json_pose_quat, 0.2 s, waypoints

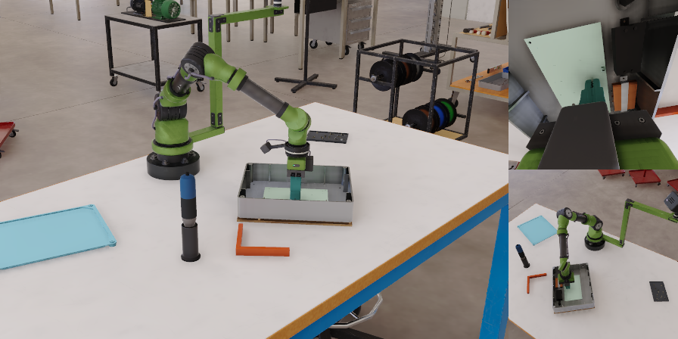R 459 72 42, 0 -1 -100, 64 -77 1, 3. Camera 1523 -1155 803, -65 65 -39, 71 71 0
{"arm": {"position": [0.459, 0.072, 0.042], "rotation": [0.005, 0.940, 0.342, -0.002], "gripper": 0.003}}

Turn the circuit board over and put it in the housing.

{"arm": {"gripper": 0.018}}
